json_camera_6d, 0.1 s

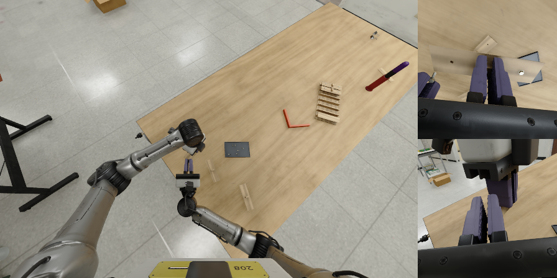R -85 99 637, 0 -97 25, 100 0 -1, 6. L -62 41 682, 1 37 93, 58 -76 30, 7. Base. Head 0 69. Camera 1612, 0 -37 -93
{"right": {"position": [-0.085, 0.099, 0.637], "rotation": [-0.008, -0.251, -0.968, 1.000, -0.004, -0.008], "gripper": 0.006}, "left": {"position": [-0.062, 0.041, 0.682], "rotation": [-0.816, -0.535, 0.218, 0.578, -0.760, 0.298], "gripper": 0.007}, "base": [0.000, 0.000, 0.000], "head": [0.000, 1.196]}

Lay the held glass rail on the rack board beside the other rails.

{"right": {"position": [-0.088, 0.082, 0.642], "rotation": [0.004, -0.233, -0.972, 1.000, 0.003, 0.003], "gripper": 0.003}, "left": {"position": [-0.061, 0.041, 0.682], "rotation": [-0.816, -0.535, 0.220, 0.579, -0.759, 0.298], "gripper": 0.000}, "base": [0.000, 0.000, 0.000], "head": [0.001, 1.196]}
